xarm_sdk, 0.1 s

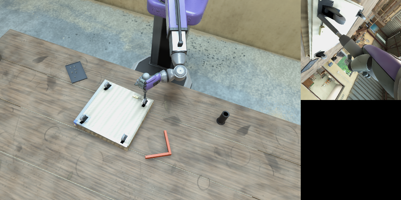R 626 10 189, -10 -99 -5, 98 -9 -19, 0, tips 35 65 101, 19 32 74, 6 29 74, -8 26 69, -20 27 70. Base. Camera 1275 283 1107, -51 -14 -85, -35 94 5
arm.set_servo_cartesian([626.2, 10.2, 189.2, -105.9, 78.5, 158.8])
arm.set_gripper_position(0)
arm.move_thumb(35.4, 65.4, 101.4)
arm.move_index(18.6, 32.1, 74.5)
arm.move_middle(5.6, 29.1, 73.7)
arm.move_ring(-8.5, 26.0, 68.6)
arm.move_little(-20.0, 27.2, 70.2)
base.move(0.0, 0.0, 0.0)

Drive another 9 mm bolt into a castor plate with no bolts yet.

arm.set_servo_cartesian([626.5, 11.1, 185.7, -105.0, 78.3, 159.8])
arm.set_gripper_position(2)
arm.move_thumb(34.1, 67.6, 100.9)
arm.move_index(19.1, 31.8, 73.0)
arm.move_middle(5.4, 29.0, 74.3)
arm.move_ring(-8.3, 28.0, 51.7)
arm.move_little(-17.6, 27.2, 51.2)
